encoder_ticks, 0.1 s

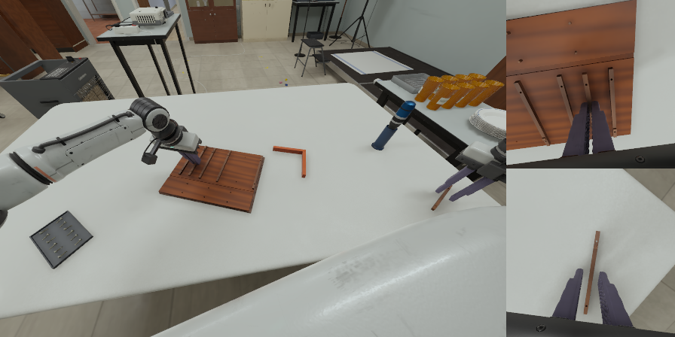R joints 111 112 -113 77 -97 85 41, 200 -715 27, 0 0 -100, -96 -28 0, 26. L joints 79 16 -87 71 73 -69 23, 611 29 37, 28 -18 -94, 54 84 0, 5. Torso joints 291. Base. Head -20 50. Camera 142 -26 495, 60 -22 -77, -34 -94 0
3306,3321,767,2925,949,3019,2512,26,2950,2233,1062,2854,2874,1267,2314,5,291,0,0,2048,1821,2618

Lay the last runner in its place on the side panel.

3304,3321,751,2923,954,3001,2512,26,2946,2238,1061,2861,2867,1275,2318,0,291,0,0,2048,1821,2618
